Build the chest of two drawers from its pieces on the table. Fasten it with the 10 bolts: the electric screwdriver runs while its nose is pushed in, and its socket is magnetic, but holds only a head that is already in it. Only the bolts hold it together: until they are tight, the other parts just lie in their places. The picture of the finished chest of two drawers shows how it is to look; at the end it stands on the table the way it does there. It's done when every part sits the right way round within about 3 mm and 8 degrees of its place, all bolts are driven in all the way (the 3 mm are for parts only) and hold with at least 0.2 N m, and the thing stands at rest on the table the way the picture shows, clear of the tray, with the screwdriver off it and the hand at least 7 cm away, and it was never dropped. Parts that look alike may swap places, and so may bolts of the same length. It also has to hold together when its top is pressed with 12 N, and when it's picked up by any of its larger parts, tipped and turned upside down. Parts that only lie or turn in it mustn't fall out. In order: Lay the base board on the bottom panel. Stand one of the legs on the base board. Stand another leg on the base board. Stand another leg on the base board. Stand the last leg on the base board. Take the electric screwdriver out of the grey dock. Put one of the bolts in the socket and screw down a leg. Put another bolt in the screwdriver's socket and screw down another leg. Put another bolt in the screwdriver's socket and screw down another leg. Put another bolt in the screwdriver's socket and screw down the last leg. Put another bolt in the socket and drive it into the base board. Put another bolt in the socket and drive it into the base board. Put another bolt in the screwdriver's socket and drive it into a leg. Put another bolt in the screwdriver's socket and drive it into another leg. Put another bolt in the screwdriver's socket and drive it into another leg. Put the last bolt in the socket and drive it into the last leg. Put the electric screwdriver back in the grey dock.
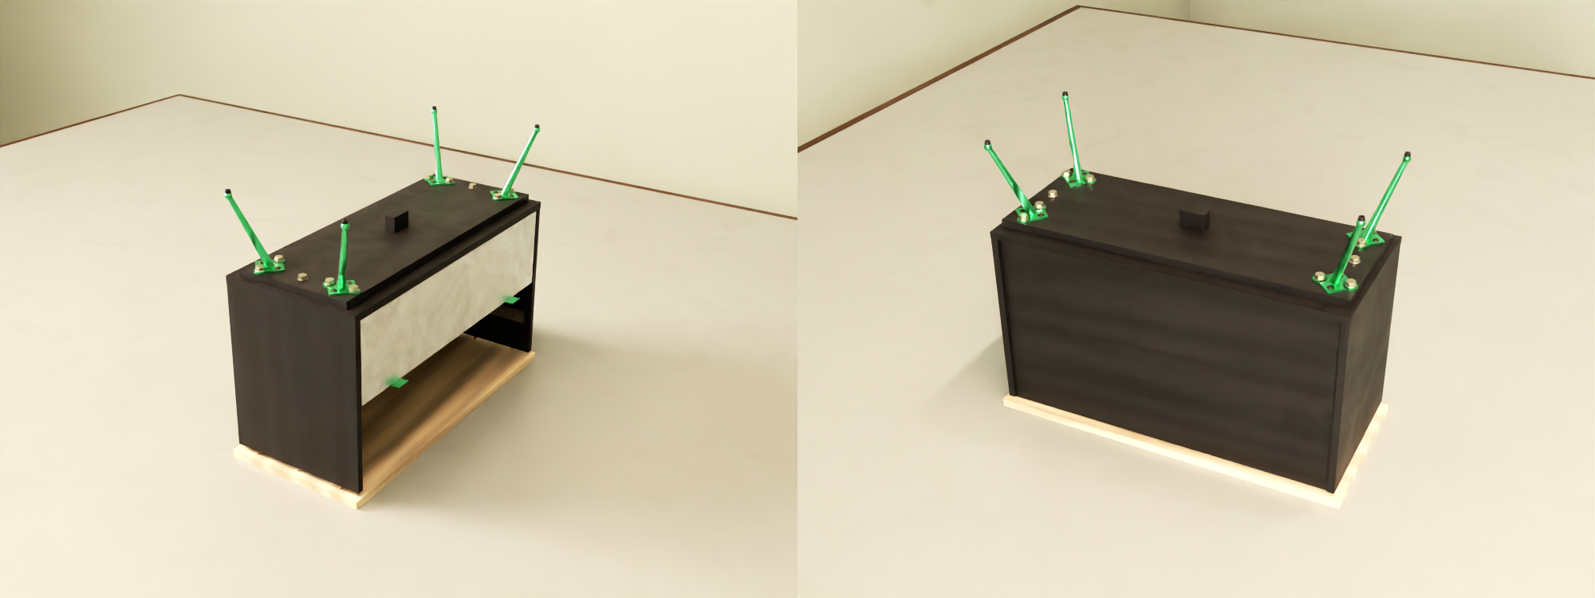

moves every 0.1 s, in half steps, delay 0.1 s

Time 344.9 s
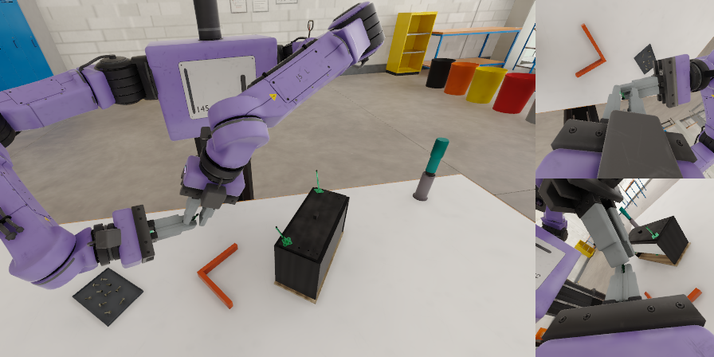C534 R460590341583520552534557425004e357544363 L461586338452587508414455475018e544515392

hold
hold
hold
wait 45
R500500500500498500516
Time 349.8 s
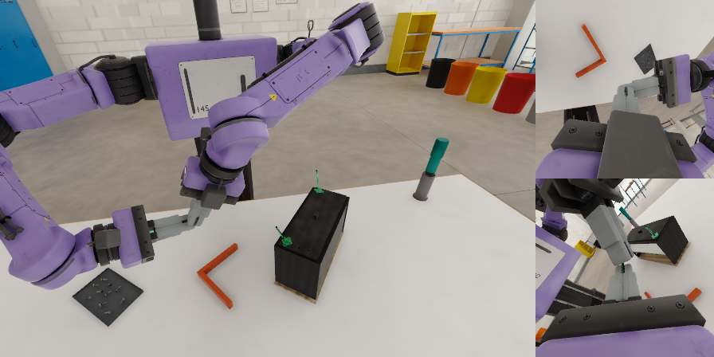C534 R460590341583520552534557425004e357544363 L461586338452587508414455475004e544515392

hold
hold
hold
R492498496
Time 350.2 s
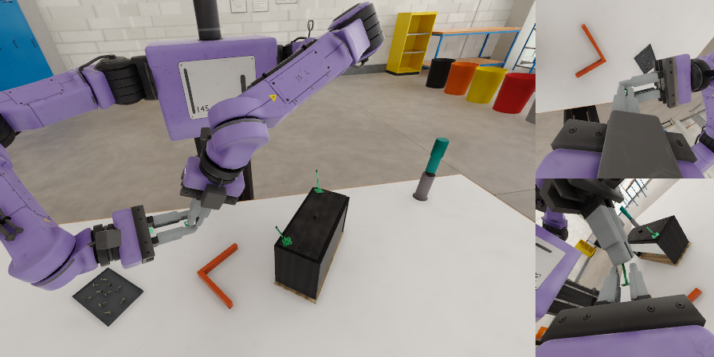C534 R460590341582520553534557425020e357544363 L461586338452587508414455475004e544515392

R476494485
R455494476
R437502472497502503500
R421518482492502507500 L508494499503496497500
